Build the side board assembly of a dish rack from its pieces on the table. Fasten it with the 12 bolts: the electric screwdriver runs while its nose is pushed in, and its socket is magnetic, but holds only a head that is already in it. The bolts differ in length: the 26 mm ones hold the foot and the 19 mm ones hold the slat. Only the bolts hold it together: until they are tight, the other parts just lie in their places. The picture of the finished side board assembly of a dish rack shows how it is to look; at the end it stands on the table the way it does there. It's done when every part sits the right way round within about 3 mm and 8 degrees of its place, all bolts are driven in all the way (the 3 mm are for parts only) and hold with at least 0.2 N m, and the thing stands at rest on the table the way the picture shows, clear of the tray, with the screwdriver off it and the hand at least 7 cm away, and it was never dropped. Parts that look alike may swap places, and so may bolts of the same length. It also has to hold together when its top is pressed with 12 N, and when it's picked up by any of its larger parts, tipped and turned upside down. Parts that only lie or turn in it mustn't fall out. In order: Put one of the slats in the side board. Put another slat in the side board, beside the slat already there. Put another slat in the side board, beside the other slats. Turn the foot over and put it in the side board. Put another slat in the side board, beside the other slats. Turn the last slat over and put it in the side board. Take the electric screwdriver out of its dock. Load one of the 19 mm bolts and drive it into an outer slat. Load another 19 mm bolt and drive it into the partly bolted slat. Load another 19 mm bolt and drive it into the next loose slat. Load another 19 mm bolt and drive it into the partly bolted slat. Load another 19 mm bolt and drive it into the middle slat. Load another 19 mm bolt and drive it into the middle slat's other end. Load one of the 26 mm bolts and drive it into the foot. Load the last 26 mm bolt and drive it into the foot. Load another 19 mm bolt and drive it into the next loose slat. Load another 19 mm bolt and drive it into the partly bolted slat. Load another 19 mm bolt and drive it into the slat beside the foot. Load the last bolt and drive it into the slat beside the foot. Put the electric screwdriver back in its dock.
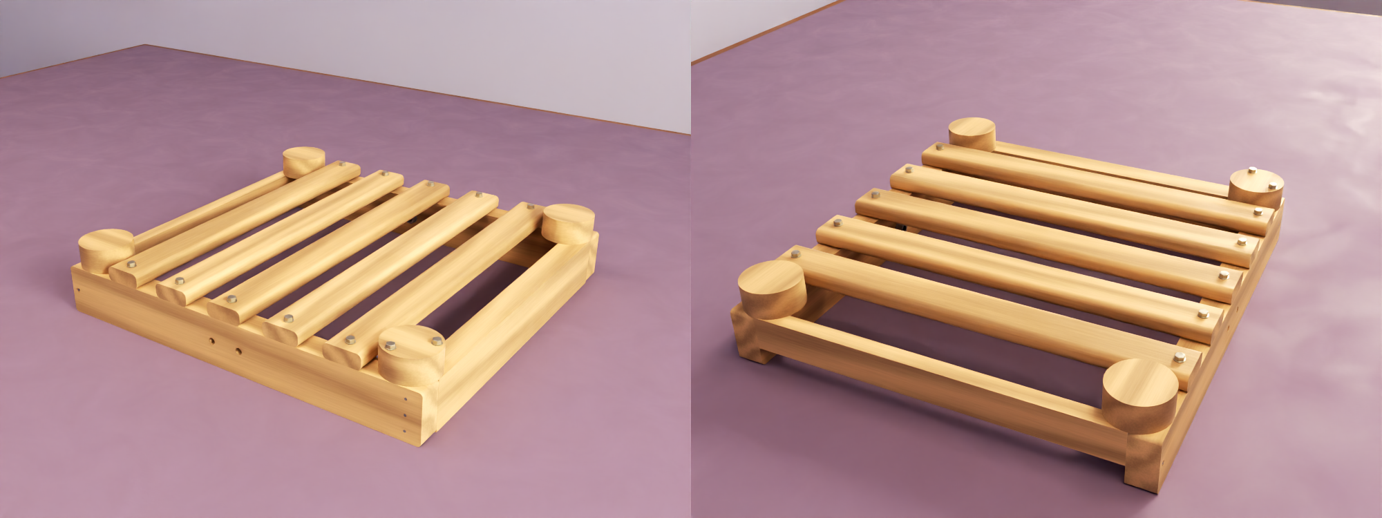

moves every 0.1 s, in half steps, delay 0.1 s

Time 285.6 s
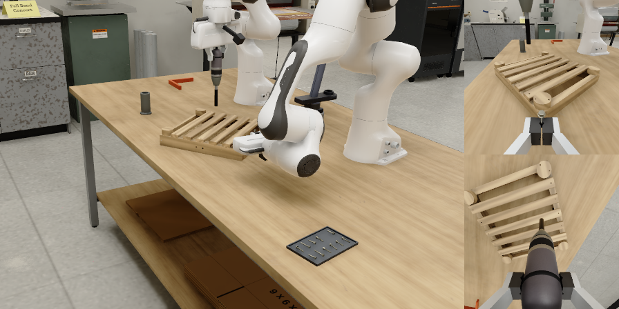C522 R492584654500600501437501423035e509507768 L518633618456501590590499544001e581524601

R569488414497480500500 L494500513502500501500
R568486416498480499500
R565490419500480500500
R561496423499480502500
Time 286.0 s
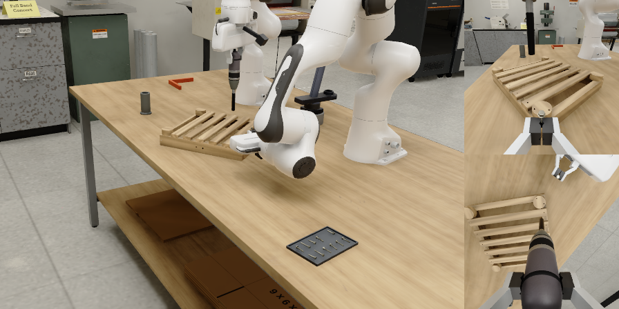C522 R506582636500600501449501414035e509517753 L517633621456500590590500544001e581524602

R549500437497484500500
R538504453497488500500
R518508473
R509508489500498500500 L499500502
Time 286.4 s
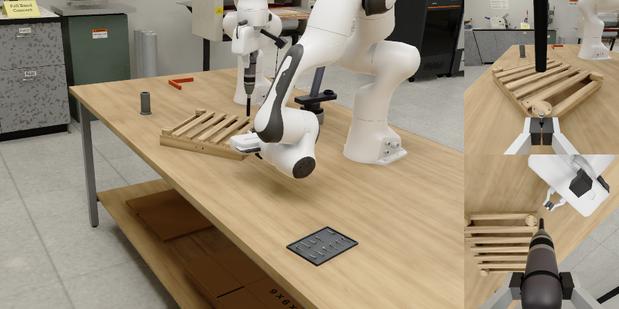C522 R515582625500600500458500409035e511525745 L517633621456500590590500544001e580524602

hold
hold
hold
R500498500 L501500498
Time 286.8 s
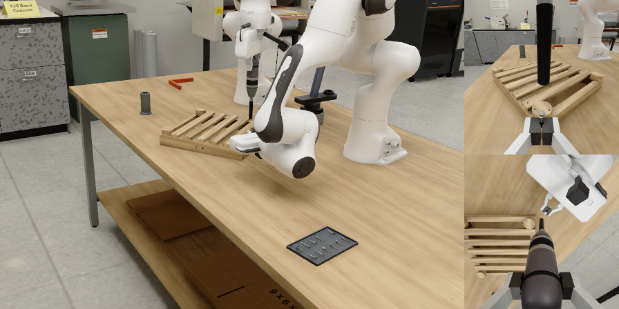C522 R516584624500600500459500409035e511527743 L517633621456500590590500544001e580524602

hold
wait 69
R501500498
R502508494
R504516490
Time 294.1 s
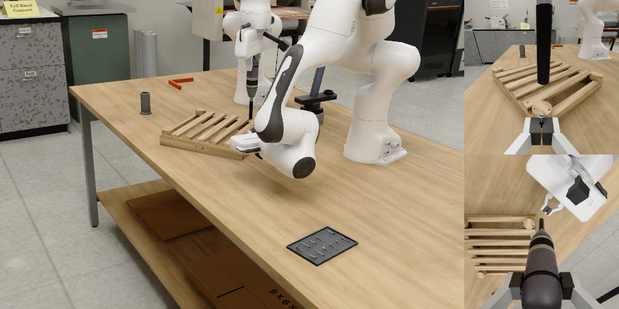C522 R516584623500600500459500409035e511527743 L517633621456500590590500544001e581524602

R505522485
R503518487
R502512491
R500506497
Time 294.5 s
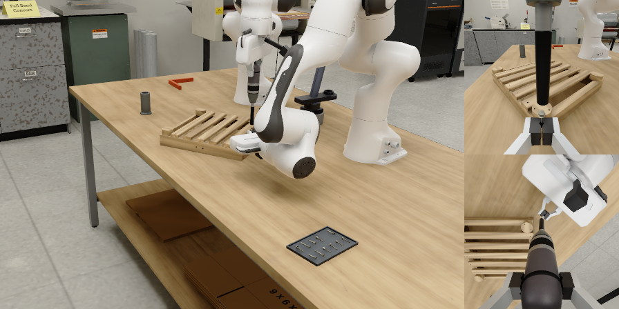C522 R517588621500600501459500409035e511531740 L517633621456500590590500544001e581524602

R501502498
R500502500
R500502500
R500502500
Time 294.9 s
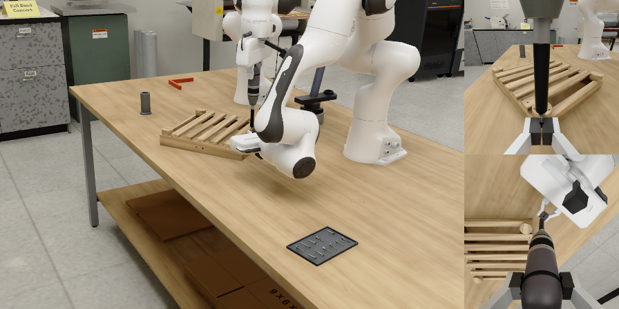C522 R517589620500600500459500409035e511531740 L517633621456500590590500544001e581524602

R500502500
R500502500
R500504500
R500506500
R500510500 L499498502
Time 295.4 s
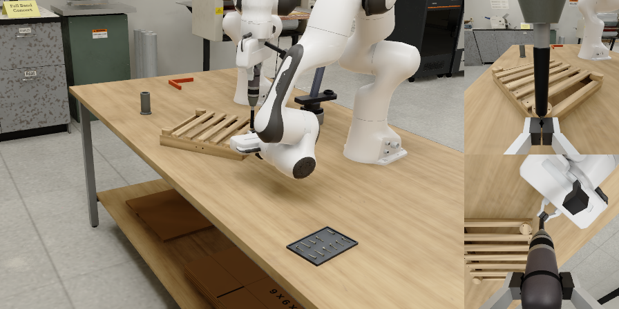C522 R517590620500600500459500409035e511531740 L517633621456500590590500544001e580524602

R501514498
R501514498
R501514498
hold
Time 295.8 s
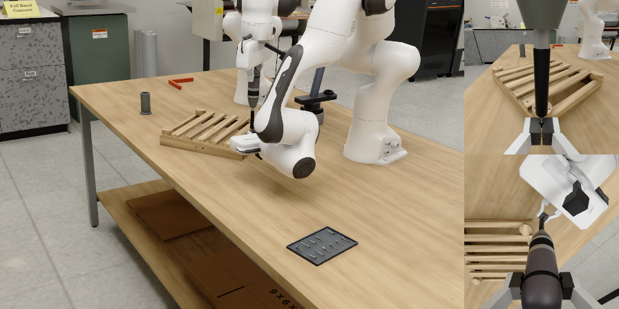C522 R517591620500600500459500409035e511531740 L517633621456500590590500544001e580524602

R500508500
R500498500
R500494500
hold
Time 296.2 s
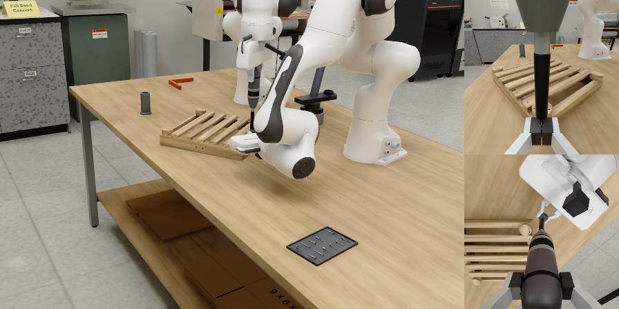C522 R517591620500600501459500409035e511531740 L517633621456500590590500544001e580524602

hold
hold
hold
hold
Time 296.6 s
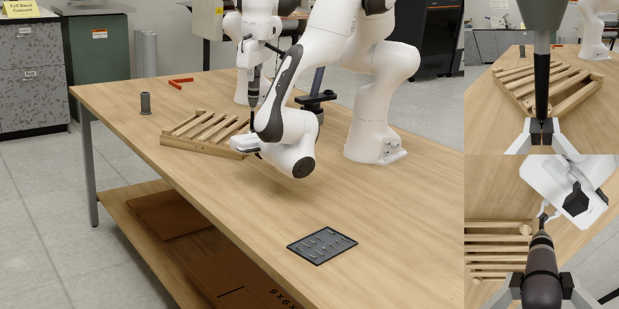C522 R517591620500600501459500409035e511531740 L517633621456500590590500544001e580524602

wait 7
L500500500500500500514
L500500500500500500510
hold
hold
L501500498
R499494502 L504500493
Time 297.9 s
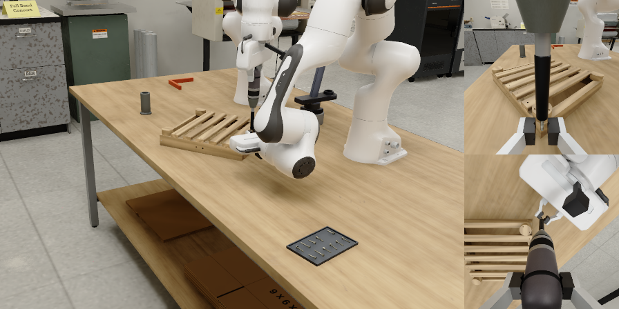C522 R517591620500600500459500409035e511531740 L517633621456500590590500544011e580524602

R496490502 L509500484
R482490511500504500500 L516498463494500498500
R466494521500510500500 L524494444488500492505
R443498535500516500500 L534490424479500484500
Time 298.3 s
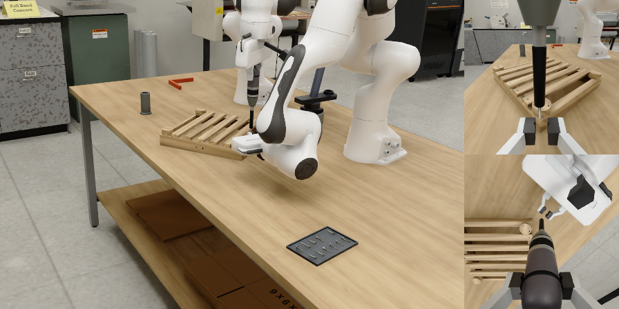C522 R516590621500600501458500409035e511530741 L518633617456501590590500544011e581524601

R427504545500520500500 L541492413472500481500
R413508554500524500500 L541494403466498478500
R408510558500526500500 L544496400466498476497
R408510560501526498500 L545500396464498474500
